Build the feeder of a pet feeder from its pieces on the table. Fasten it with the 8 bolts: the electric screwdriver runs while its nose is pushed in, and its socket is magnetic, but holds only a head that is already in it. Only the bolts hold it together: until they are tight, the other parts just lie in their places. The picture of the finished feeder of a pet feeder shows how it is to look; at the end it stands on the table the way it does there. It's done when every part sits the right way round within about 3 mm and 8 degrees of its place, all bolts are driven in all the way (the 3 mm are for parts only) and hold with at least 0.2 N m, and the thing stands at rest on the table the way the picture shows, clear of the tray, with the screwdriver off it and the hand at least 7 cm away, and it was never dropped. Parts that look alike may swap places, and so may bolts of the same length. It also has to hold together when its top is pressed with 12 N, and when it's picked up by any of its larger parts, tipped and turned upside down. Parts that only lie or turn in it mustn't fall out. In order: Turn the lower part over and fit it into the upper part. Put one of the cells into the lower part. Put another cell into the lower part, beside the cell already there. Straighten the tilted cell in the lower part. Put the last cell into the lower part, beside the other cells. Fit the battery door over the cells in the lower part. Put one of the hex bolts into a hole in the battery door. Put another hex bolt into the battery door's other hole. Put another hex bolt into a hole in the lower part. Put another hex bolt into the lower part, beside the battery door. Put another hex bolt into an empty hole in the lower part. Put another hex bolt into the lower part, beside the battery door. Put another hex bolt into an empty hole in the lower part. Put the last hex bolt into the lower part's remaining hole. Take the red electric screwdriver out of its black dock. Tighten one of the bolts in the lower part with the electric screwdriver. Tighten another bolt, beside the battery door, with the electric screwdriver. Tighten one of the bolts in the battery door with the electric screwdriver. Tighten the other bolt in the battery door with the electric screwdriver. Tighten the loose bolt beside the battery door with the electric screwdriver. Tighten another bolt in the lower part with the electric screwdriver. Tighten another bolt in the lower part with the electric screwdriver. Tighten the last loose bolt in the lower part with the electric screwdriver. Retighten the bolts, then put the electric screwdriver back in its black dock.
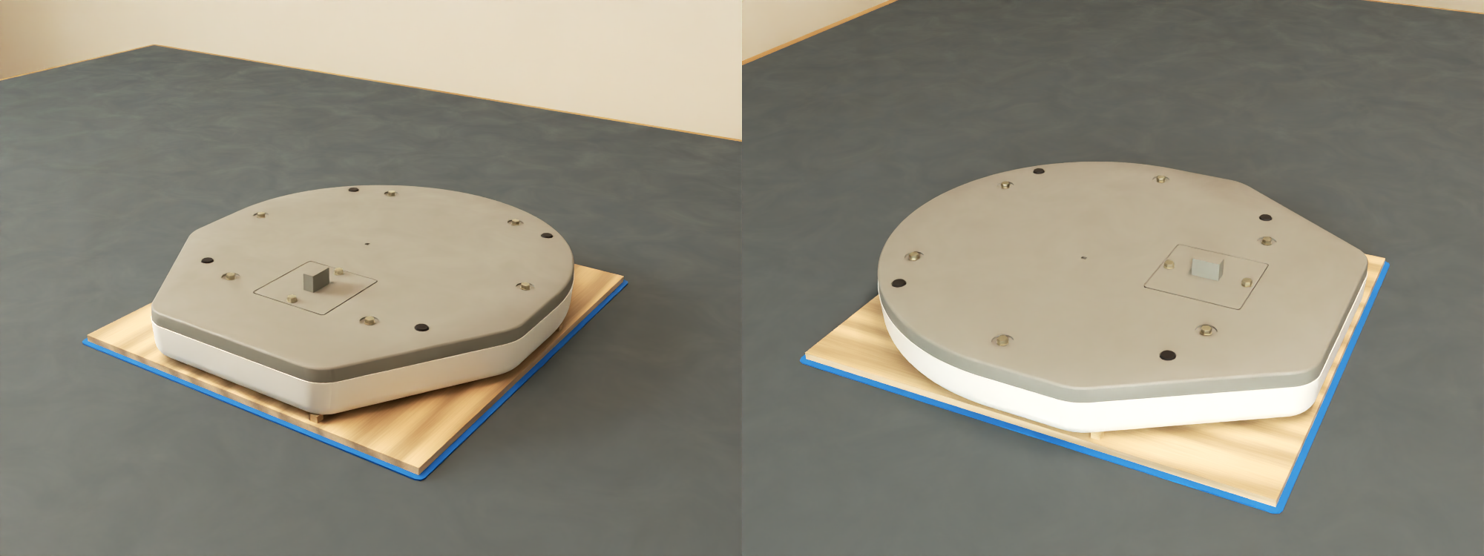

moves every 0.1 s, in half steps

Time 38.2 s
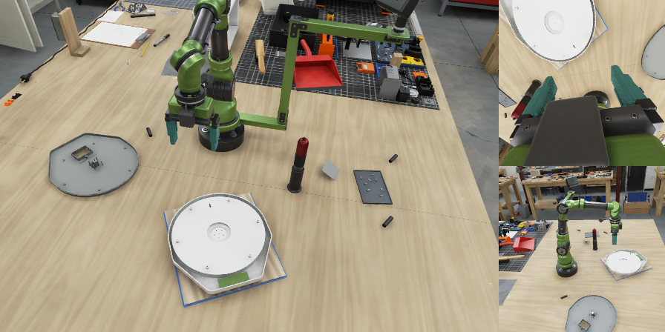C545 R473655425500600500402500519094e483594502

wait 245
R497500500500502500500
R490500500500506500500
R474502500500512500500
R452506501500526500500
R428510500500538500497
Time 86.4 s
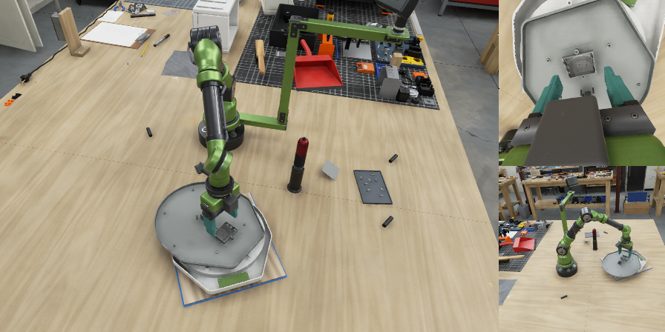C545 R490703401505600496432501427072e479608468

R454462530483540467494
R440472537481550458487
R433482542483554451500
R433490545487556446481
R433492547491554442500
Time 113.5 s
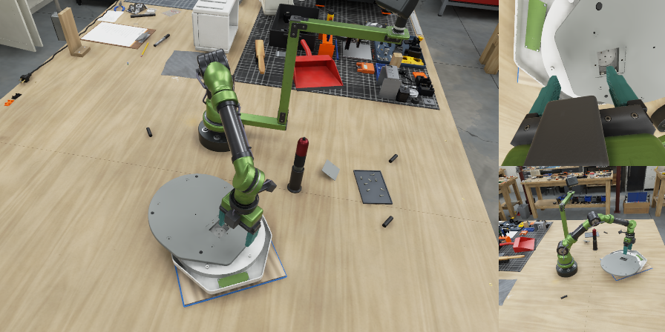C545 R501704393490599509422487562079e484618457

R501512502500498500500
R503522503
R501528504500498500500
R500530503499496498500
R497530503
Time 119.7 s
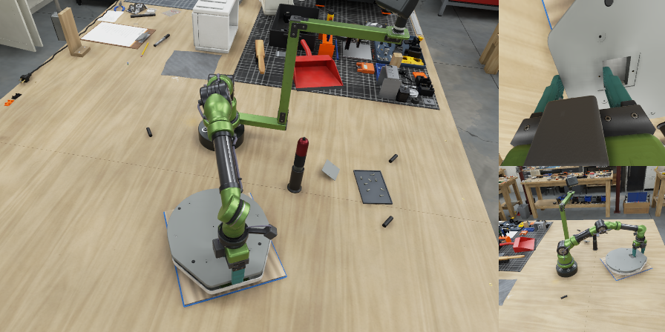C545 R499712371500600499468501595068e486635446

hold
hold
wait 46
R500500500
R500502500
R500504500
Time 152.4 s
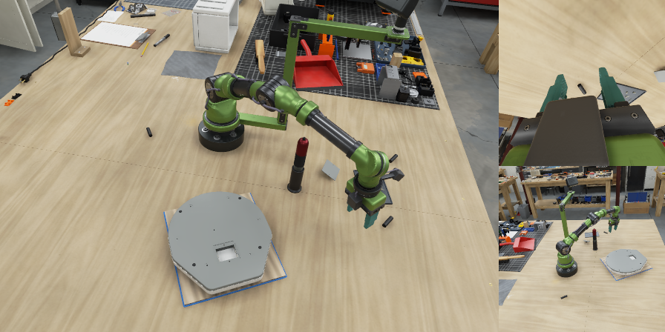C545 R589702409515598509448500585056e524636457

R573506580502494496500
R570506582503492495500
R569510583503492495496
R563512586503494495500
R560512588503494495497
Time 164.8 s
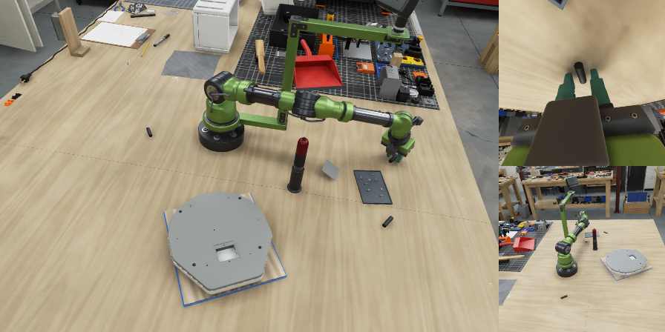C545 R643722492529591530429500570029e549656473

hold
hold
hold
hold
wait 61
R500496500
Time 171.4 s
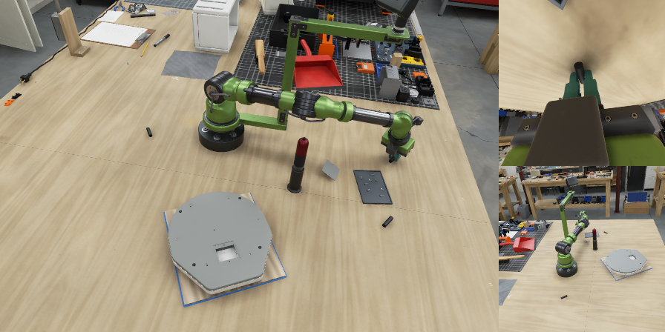C545 R643722492529591530429500570011e549656473

R498490501
R497476497
R495464491
R490458475
R482460453500502500500
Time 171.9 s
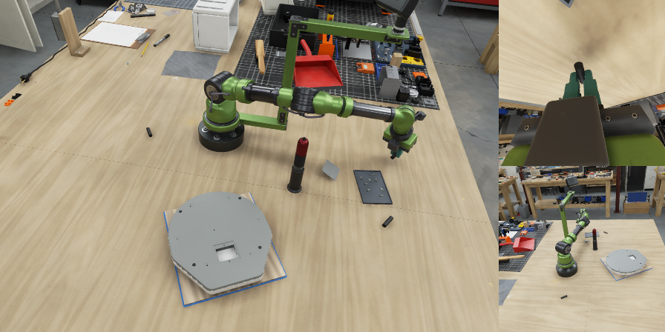C545 R642715489529591530429500570011e548651472

R474466428500506500500
R466474411500508500500e462486456
R461478402500506500500
R458482405500506500500
R455484405500508500500
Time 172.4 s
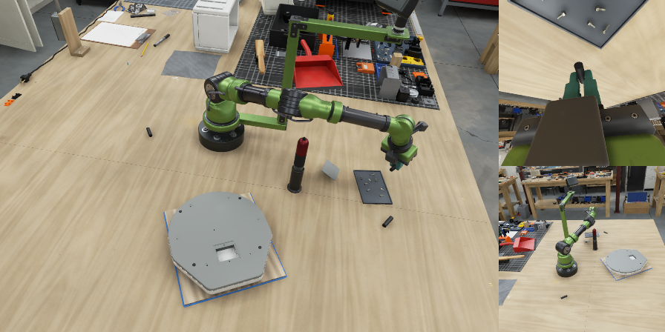C545 R631708464532591528433501575011e537647462

R451488403500508500500
R446490402500506500500e457498463
R444488406500506500500
R440488412500508503500
R436488416500508503500
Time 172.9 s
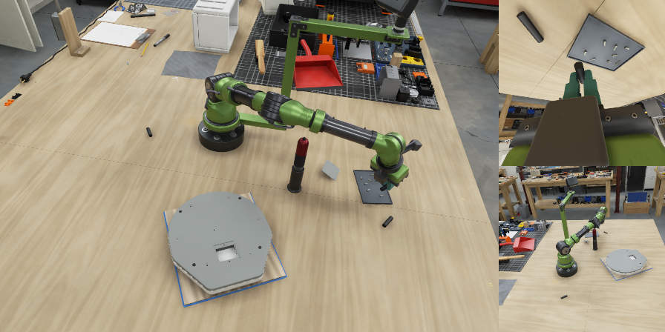C545 R615704439533591525439500579011e525645453

R431490417500506500500
R430492418500506500500e449500472
R427494420500508500500
R422494424500508500500
R419496429500508500500
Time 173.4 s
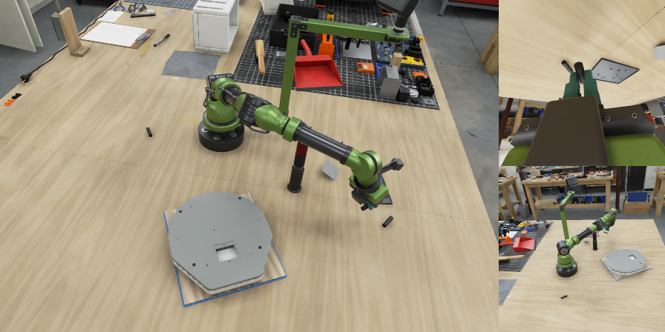C545 R595702417536591523445501583011e511643446

R417498434498508501500
R414500436500506503500
R409502440501506502500e442502486
R408502441500508500500
R406500442500508500500
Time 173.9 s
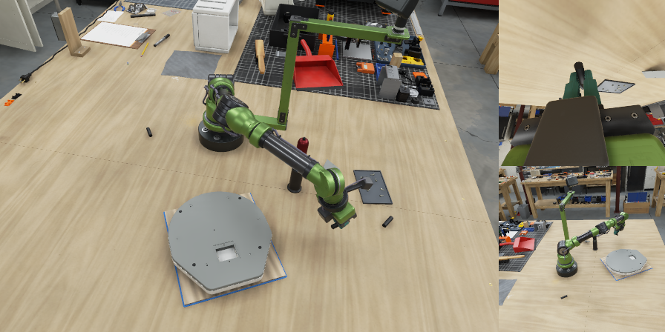C545 R570702401537591520451501587011e495642443

R406498448500508500500
R404502452500508500500
R402504459501508502500
R400502463501508502500e442500501
R397502468500508500500
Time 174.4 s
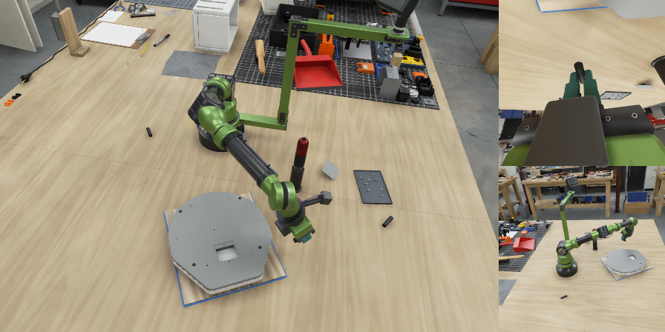C545 R543703389538591518457500591011e479641443

R393504471500508500500
R394504475500506500500
R395504480500506500500
R395508485500508503500e442502514
R396514490500508503500
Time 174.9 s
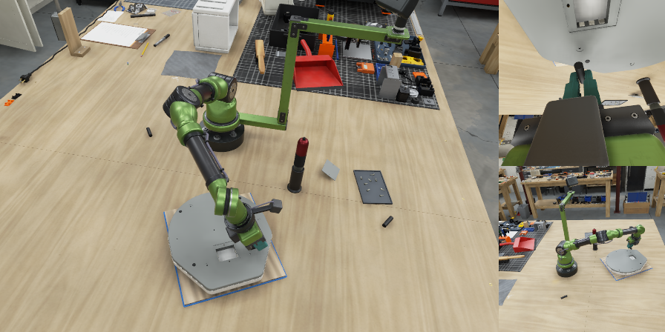C545 R517704384539591515463501593011e463640446

R405516495500508500500
R417514496500506500500
R439510498500504500500
R464506501
R483504501501502502500
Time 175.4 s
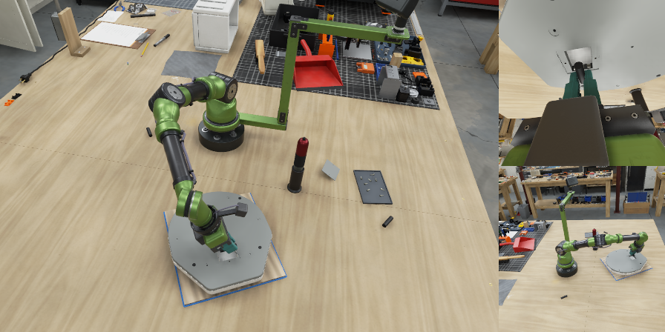C545 R497707384540591513468501595011e453641450

hold
hold
hold
R500500500
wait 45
R500502500
R500508500
R498516501
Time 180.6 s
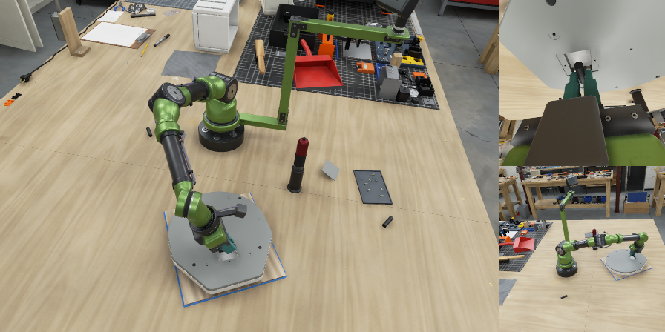C545 R497708384539591513468500595011e453641450

R498522501
R497522500
R497520500
R499516498
R499514498
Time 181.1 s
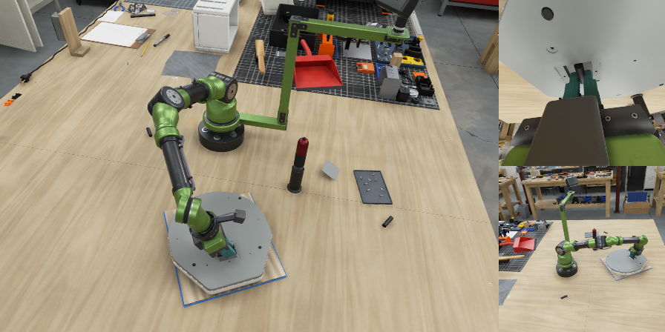C545 R497713384539591513468500595011e453643449

R499510498
R500506500
hold
hold
R500500500
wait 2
R500500500500500500514
R500500500500500500504
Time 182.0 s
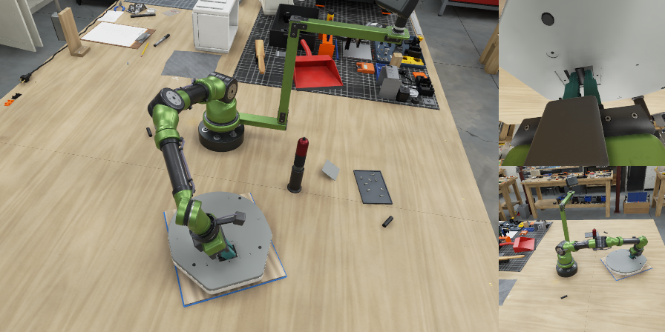C545 R497715384539591513468500595011e453644449

hold
hold
hold
hold
hold
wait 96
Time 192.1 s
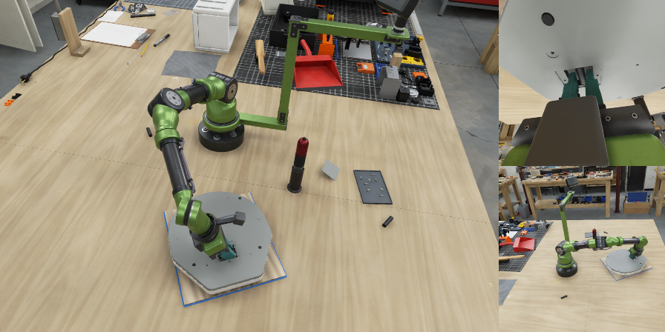C545 R497715384539591513468500595015e453644449

R500496500
R498492501
R493482504e491494508
R484472506500504500504
R460470512500508500500
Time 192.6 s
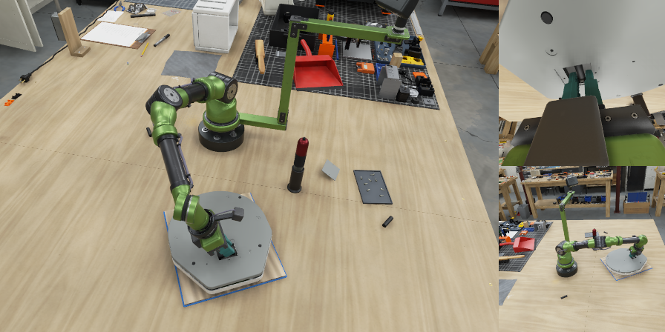C545 R495711385540591512470501595015e451643450

R433470519501512502504
R417476524501516502500
R409484528501518502500e448478550
R404486535501518502500
R405488542501520502500
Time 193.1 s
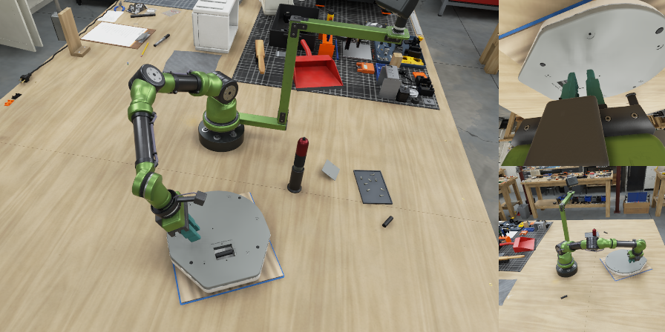C545 R474706392540591506484500599018e439635463

R406490546501520502500
R407492551501520502504e456478567
R409494554498520501500
R411494555498520501505
R416496559501520502500e487468563
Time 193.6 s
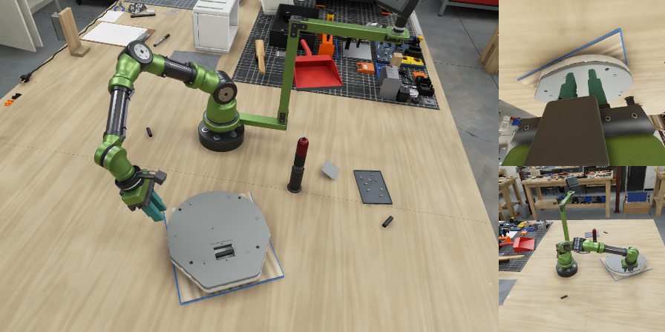C545 R447703408540592497505501600023e428629482

R421496565503522500500e504456556
R423498571501522502500e518448553
R426502577501522502503e528446547
R429500581501522502500e540446537
R432498584501522502500e546448527
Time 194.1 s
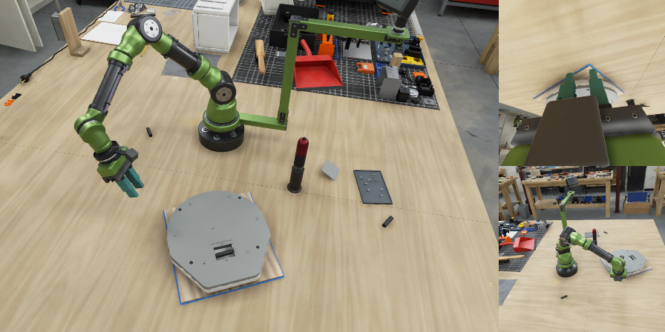C545 R427703428537592490526500597026e434615495

R439498586501522502500
R445502587501524502503
R450504590501524502500
R455504594501524502500
R461504597501524502500
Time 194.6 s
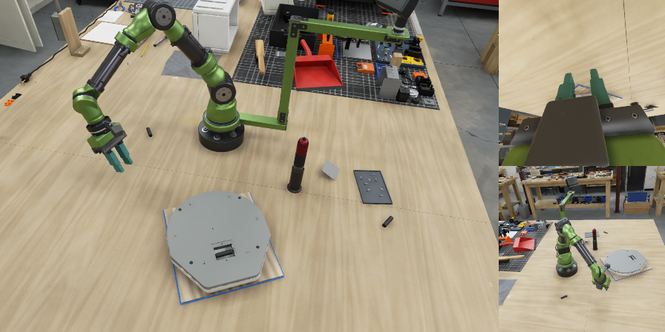C545 R413704453533593482547500588029e444606502

R468506599501524502504
R477506601503526500500e528482506
R485506605503526500500e528484503
R491510603501526502500e524488504
R497514601501528502503e515492503
